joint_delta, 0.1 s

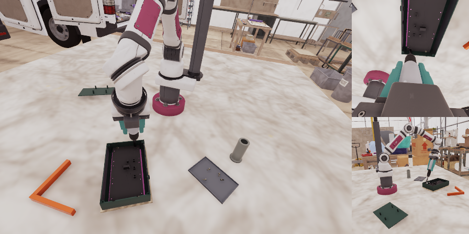R joints -4 39 82 -38 97 -49, 380 -13 924, -35 -18 -92, 45 -89 0, 34. Camera 697 155 1258, -78 -12 -62, -23 97 10

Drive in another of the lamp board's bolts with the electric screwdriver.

R494525460476546483466
